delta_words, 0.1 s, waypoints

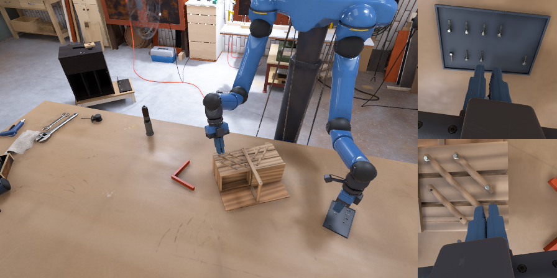R 43 784 802, 16 91 -39, -93 0 -37, 6. L 514 889 574, -6 100 1, -64 -3 -77, 10. Base. Camera 948, -1 67 75, 100 1 0

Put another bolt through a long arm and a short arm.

R right 0 tipaway 0 close 6 L right 18 down 29 near 3 tipnear 1 ccw 2 tipright 3 open 1 B500500500
